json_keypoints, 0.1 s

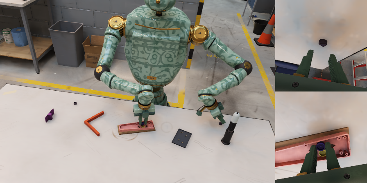R 462 -7 794, 1 -1 -100, -35 94 -1, 19. L 345 441 802, -8 64 -77, -99 -12 0, 35. Base. Camera 1409 75 1739, -79 -10 -61, -16 99 5
{"right": {"points": [461.2, -5.8, 914.3, 468.9, -24.8, 794.5, 455.5, 11.5, 794.1]}, "left": {"points": [354.1, 364.1, 893.9, 318.0, 437.4, 801.9, 372.3, 443.7, 801.8]}, "base": [0.0, 0.0, 0.000]}

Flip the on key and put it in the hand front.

{"right": {"points": [462.4, -5.9, 910.8, 469.6, -22.9, 791.0, 457.5, 9.7, 790.7]}, "base": [0.0, 0.1, 0.000]}
